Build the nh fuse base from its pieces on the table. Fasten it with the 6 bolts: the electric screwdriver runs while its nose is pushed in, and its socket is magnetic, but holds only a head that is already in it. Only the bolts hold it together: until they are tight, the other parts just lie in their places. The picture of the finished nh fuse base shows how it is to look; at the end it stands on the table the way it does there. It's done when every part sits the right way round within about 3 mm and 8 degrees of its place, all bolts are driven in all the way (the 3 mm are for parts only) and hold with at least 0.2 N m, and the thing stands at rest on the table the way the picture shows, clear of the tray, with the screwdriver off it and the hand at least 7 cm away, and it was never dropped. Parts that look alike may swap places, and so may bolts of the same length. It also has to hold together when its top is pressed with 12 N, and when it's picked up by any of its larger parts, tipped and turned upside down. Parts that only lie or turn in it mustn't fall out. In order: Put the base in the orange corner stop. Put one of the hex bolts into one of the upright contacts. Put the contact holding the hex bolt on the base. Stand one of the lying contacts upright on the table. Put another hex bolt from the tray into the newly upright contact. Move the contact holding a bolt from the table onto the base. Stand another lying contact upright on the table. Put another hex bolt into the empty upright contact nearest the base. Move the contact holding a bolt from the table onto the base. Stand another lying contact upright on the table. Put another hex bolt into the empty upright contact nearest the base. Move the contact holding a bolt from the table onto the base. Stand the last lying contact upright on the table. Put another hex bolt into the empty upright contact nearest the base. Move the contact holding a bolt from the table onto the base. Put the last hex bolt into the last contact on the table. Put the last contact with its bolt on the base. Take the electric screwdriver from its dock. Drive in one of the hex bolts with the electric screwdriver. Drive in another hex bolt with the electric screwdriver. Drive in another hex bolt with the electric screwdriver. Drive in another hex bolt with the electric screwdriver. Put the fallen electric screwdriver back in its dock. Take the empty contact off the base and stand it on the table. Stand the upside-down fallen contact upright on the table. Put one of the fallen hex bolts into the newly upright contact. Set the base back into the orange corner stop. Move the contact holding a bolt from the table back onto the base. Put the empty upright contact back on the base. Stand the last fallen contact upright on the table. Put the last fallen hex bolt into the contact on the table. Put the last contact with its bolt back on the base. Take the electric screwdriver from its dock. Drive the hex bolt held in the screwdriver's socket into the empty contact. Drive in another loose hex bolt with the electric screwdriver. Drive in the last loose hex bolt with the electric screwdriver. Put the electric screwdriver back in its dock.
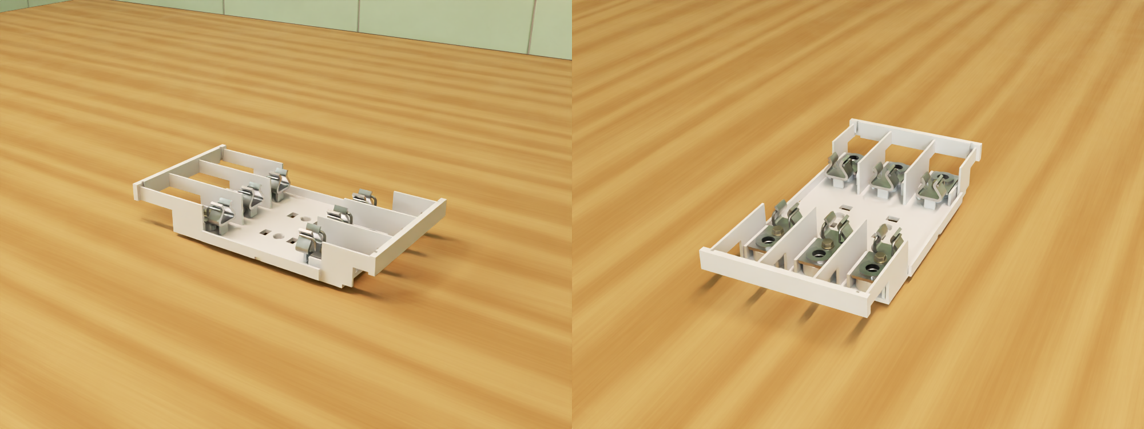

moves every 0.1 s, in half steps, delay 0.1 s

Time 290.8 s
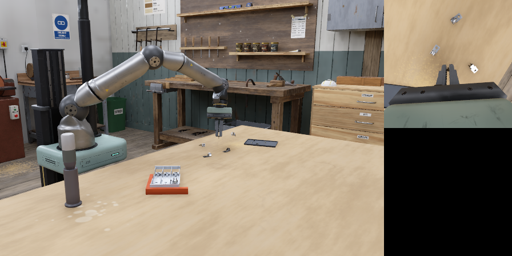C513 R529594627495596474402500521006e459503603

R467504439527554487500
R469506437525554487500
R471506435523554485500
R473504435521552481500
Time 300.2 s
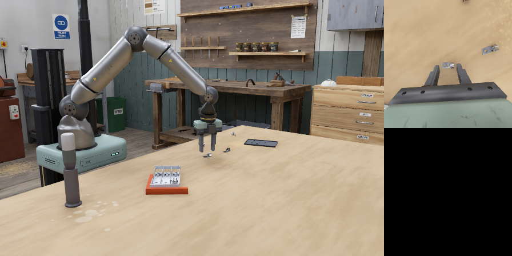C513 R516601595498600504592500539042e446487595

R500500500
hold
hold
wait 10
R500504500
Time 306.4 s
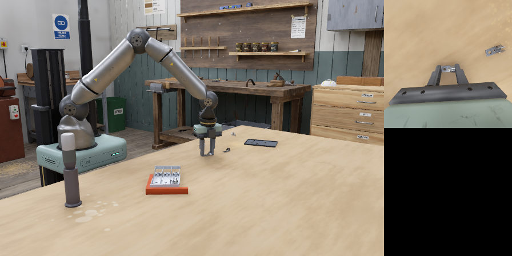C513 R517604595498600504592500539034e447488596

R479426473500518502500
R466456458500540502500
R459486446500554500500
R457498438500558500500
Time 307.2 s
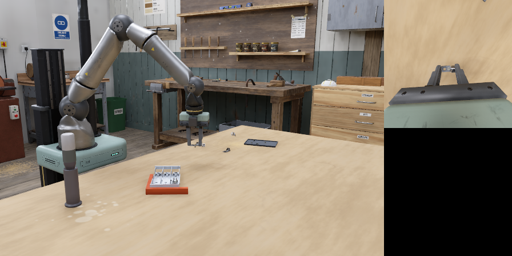C513 R502590575501600504597500478034e432476592

R453502440500556502500
R455502438500556500500
R457504436498556500500
R453506438498558500500
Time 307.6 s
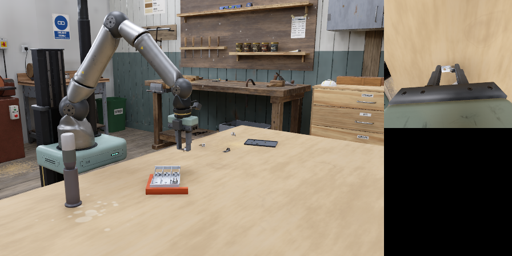C513 R491590561502600504578501438034e428473590

R451506438500558500500
R453504434500556500500
R457504436500556502500
R457502438500556500500
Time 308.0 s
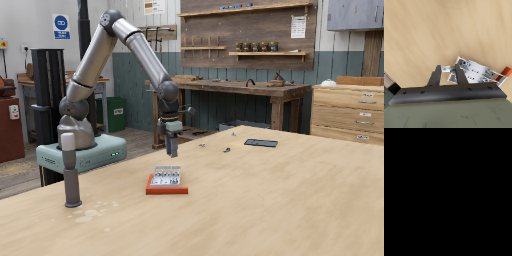C513 R481592547504600502544501410034e426472587

R459506444500550500500
R470516459498536500500
R483526475498522500500
R494526490500510500500
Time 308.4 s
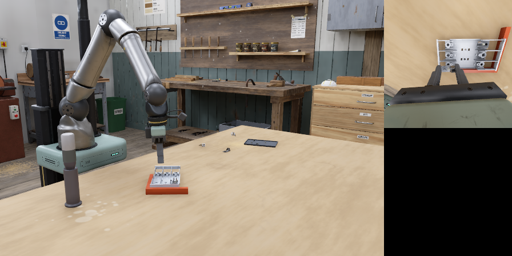C513 R472594535504600501508500400034e426473584

R500520496
R502512500
R500506500
R500504500
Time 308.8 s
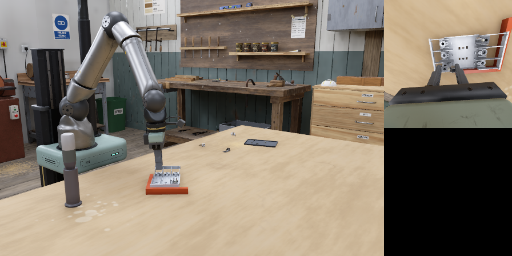C513 R472598534504600501503500400034e429475582

R500504500
hold
hold
hold
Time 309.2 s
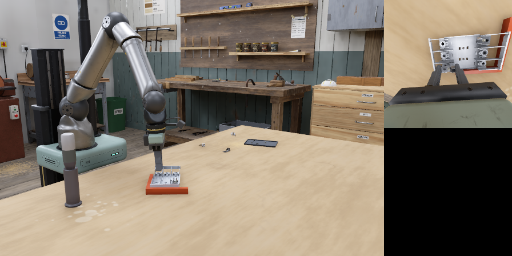C513 R472599534504600501503500400034e429475582

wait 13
R500506500
R498516500
R496522500500502500500
R496514500
hold
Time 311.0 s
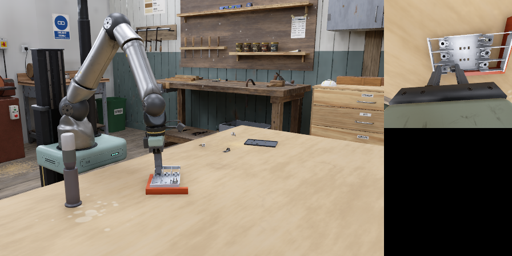C513 R471602534504600501503500400034e431476581

hold
hold
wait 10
R500500498
hold
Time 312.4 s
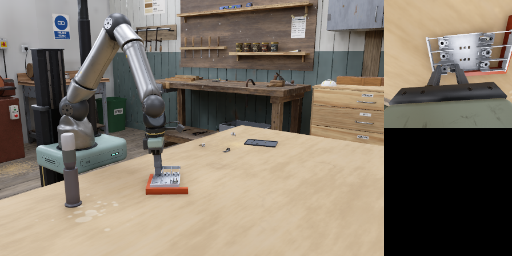C513 R471602534504600500503500400034e431476581

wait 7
B500500501
hold
hold
hold
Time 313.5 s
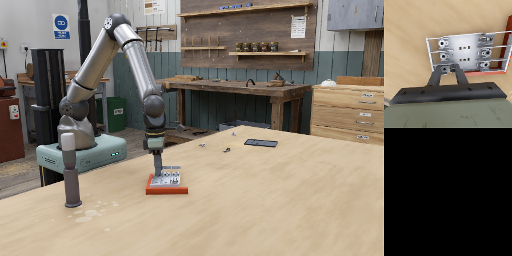C513 R471602534504600500503500400034e431476581

hold
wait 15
R500504500
R500510500e500510500
R500512500
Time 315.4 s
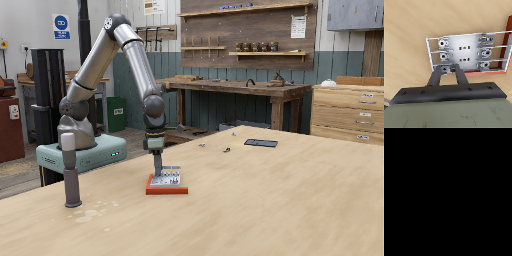C513 R471603534504600500503500400034e431476581

hold
hold
hold
hold
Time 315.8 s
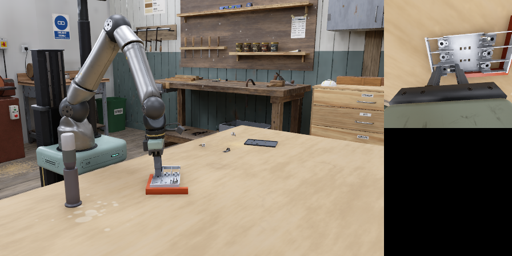C513 R471604534504600501503500400034e431478581

hold
hold
hold
hold
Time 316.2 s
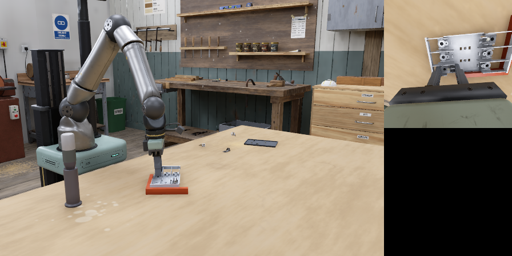C513 R471604534504600501503501400034e431478581

hold
hold
hold
hold
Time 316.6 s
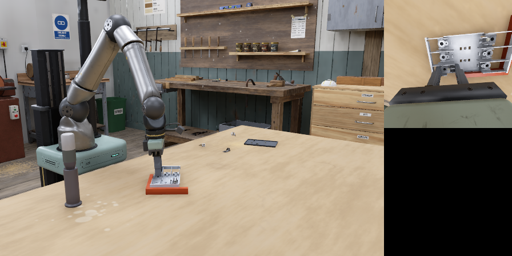C513 R471604534504600501503501400034e431478581

hold
hold
hold
hold
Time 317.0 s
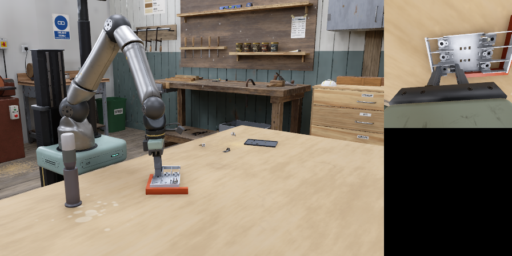C513 R471604534504600501503501400034e431478581

R500502500500500500505
hold
hold
hold
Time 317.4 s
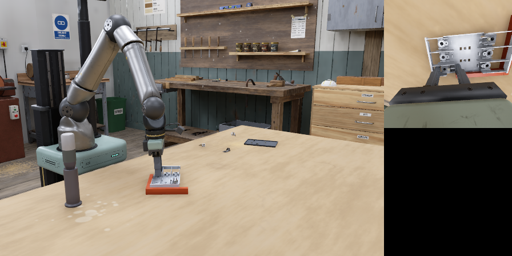C513 R471604534504600501503501400039e431478581

hold
hold
hold
hold
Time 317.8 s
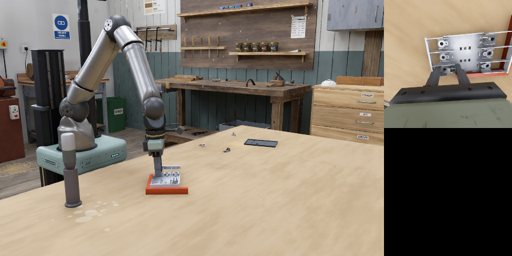C513 R471604534504600501503501400039e431478581

hold
hold
hold
hold
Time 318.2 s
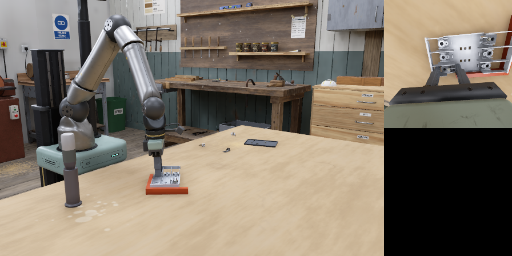C513 R471604534504600501503501400039e431478581

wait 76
R500498500
R498478500
R498454498500500500497
R493444478500502502500
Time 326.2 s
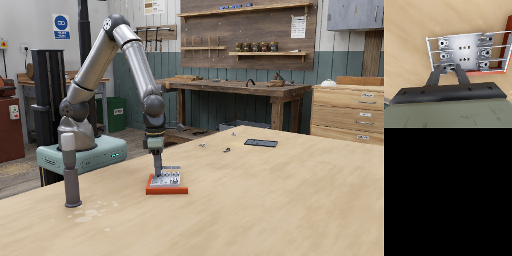C513 R471600534504600501503500400039e430477581

R488448453500502506497
R481472429500504508500
R476496415500506510497
R474506407501506512500
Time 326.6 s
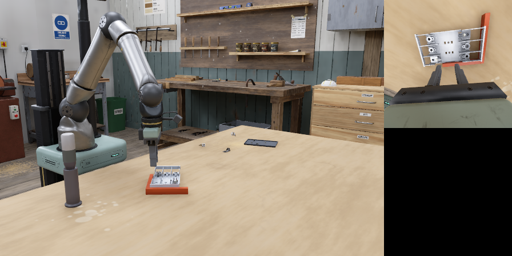C513 R468592522500600501500501400030e427475580

R470504405498506510500
R468504403498506510500
R468504403500506510500
R468504403500506510500
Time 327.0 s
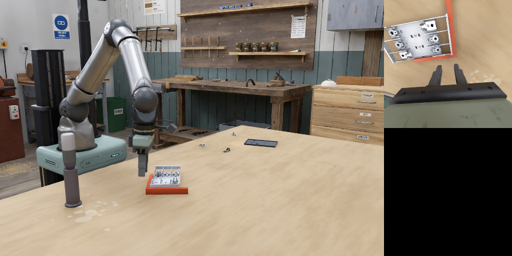C513 R461593500492600501495501400030e434482570

R464504404500506510500
R458504410500506510500
R450502418498506510500
R442500425498506510500
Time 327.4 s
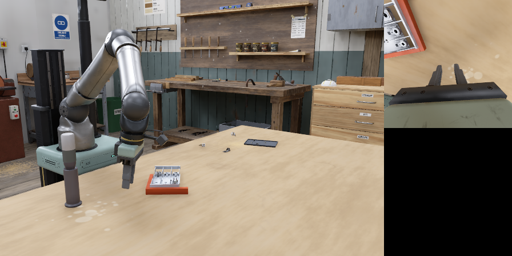C513 R452593479484599502490501400030e438492556

R437500427500506510500
R431504431500506510500
R427508437500506510500
R421506446502506510500
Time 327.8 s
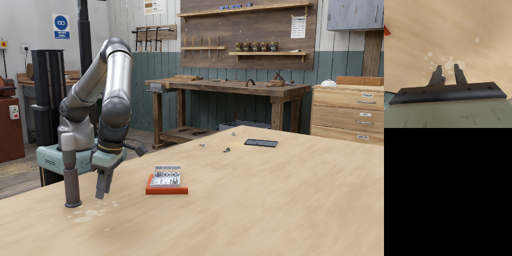C513 R438594464476597504486500401030e437499544

R416500450500506510500
R410498460500506508500
R404498466500506508500
R403498470500504510500
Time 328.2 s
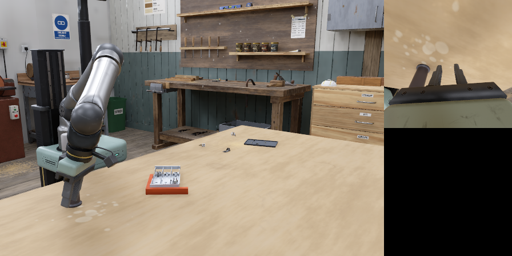C513 R418594453470595506481501402030e432504535

R405500474502504510500
R405504474502506508500
R403506472502506508500
R405508472502504508500
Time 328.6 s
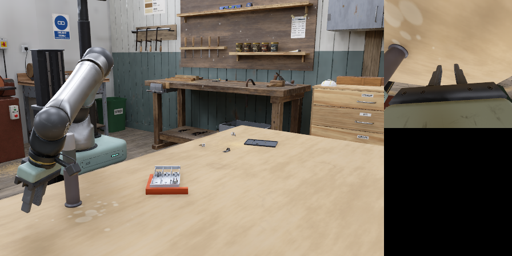C513 R396594447464593509477501403030e425507527

R407508474500504508500
R407506476500504508500
R409504476502506508500
R425508479502504508500
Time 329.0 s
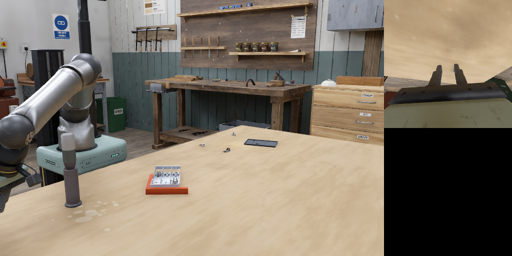C513 R375596441459590512473501404030e417512519

R445514486500502506500
R470518493
R490520496
R500516498
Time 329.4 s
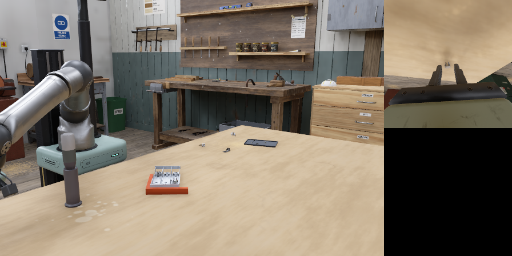C513 R365599439456589513472500404030e412517514

R502508500
R500502502
R502502502
hold
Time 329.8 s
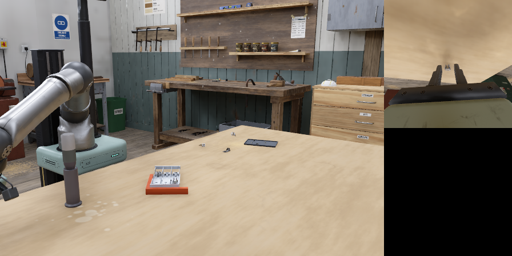C513 R365601439456589513472500404030e412519514

hold
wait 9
R492510504
R484522507
R482524507
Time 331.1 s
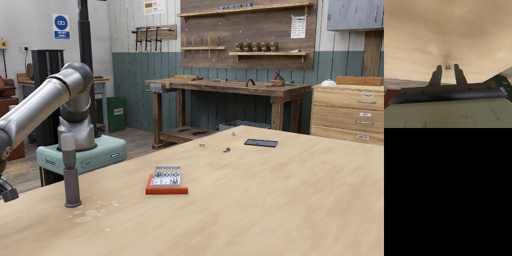C513 R364603439456589513472500404030e412519514

R490512504
R496502502
hold
hold
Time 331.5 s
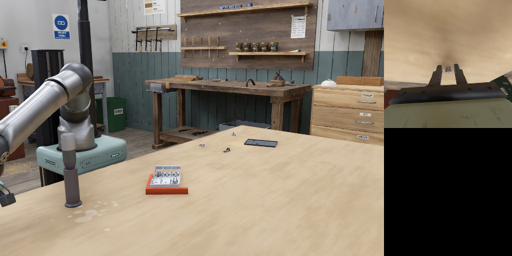C513 R362605440456589513472500404030e411519513

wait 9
R500500500500500500497
hold
R500500500500500500497
hold
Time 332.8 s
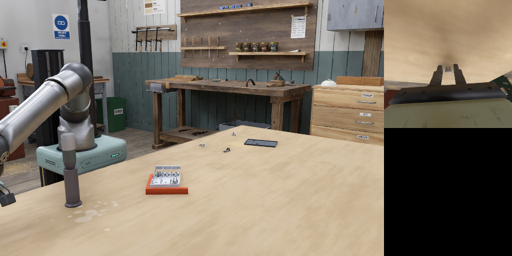C513 R362605440456589513472500404027e411519513

R500500500500500500497
hold
R500500500500500500497
hold
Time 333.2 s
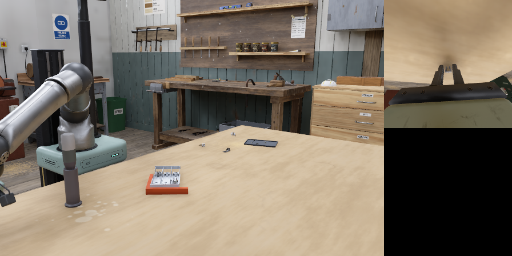C513 R362605440456589513472500404021e411519513

R500500500500500500497
hold
R500500500500500500497
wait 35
R502488500
R502464500
R508438502500498500500
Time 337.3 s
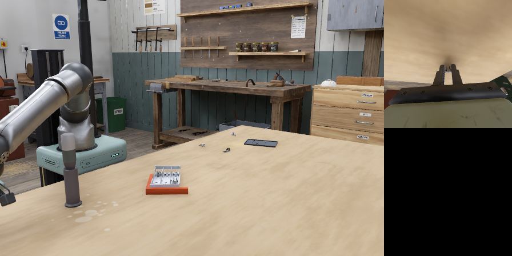C513 R362604440456589513472500404016e411519513

R520420503500496496500
R544430506497488488500
R568462509497478480500
R586488508497474476500
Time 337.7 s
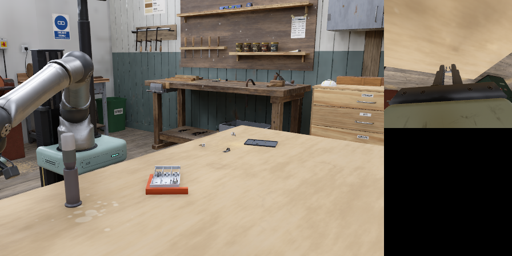C513 R368589441459591510477500403016e412509519

R592496508497474476500
R595500512497474476500
R595504514499472474500
R595502512501472474500
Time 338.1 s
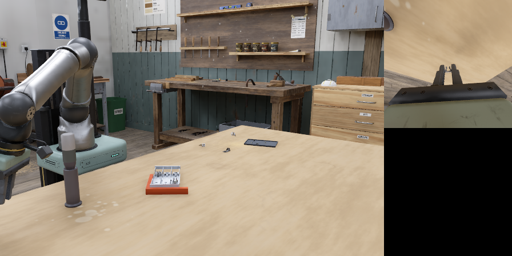C513 R388587443475597501497500400016e413499527

R597502510503474476500
R597502512503474476500
R593504514505474476500
R591502518507472474500
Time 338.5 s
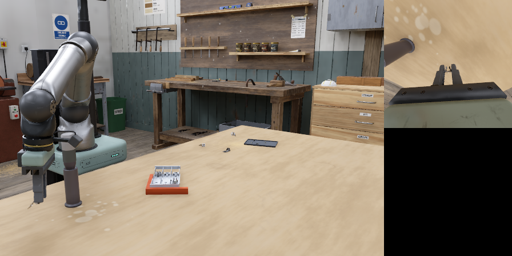C513 R409588446494600499518501402016e413495530

R591500524507472474500
R587498530509472474500
R584500538511470475500
R580500544513470475500
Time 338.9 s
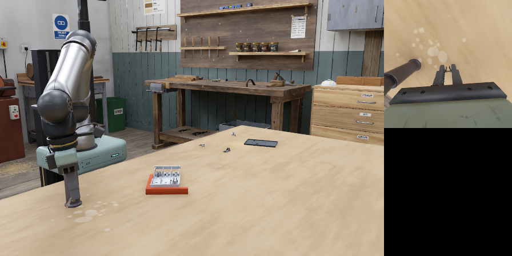C513 R430588451513599506539500408016e411494530

R576498553517468473500
R569498553519466473500
R559498555521464473500
R553500562523464473500
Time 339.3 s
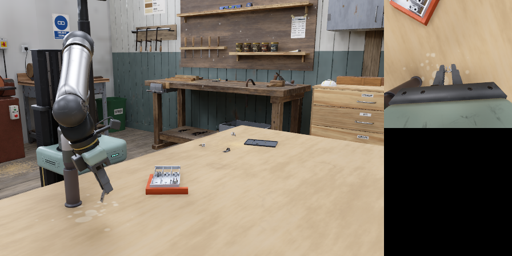C513 R447588462529593523561501421016e410495528

R547500568525464477500
R545500574525466479500
R542500578527466481500
R536502582527466483500
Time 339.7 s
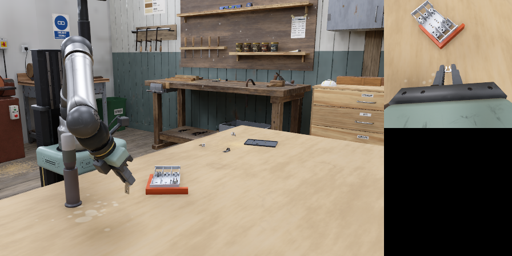C513 R459588479535579551582500443016e410501524

R534502587527466485500
R530500587529468487500
R530502581530468489500
R527502571526470491500
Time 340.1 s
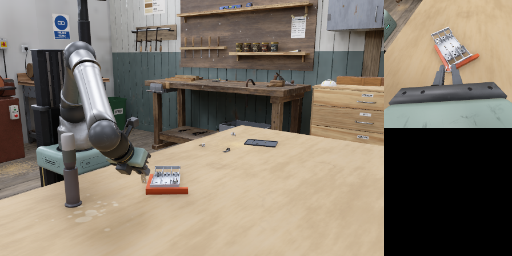C513 R466588498527561574594500466016e415506522

R525500559522476495500
R518498543516484497500
R513498529510488498500
R507498518
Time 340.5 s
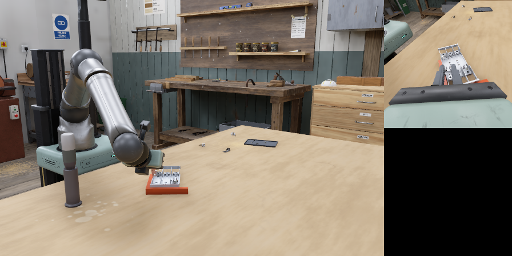C513 R471588509516550585598500481016e418509522

R504500506502498500500
R500500502
hold
hold
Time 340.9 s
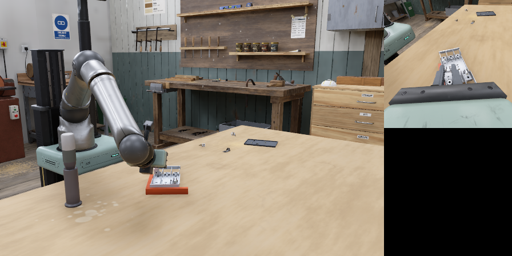C513 R472588512514547587599500485016e420510522

hold
B500501500
B500507500
B500518500
B500530500
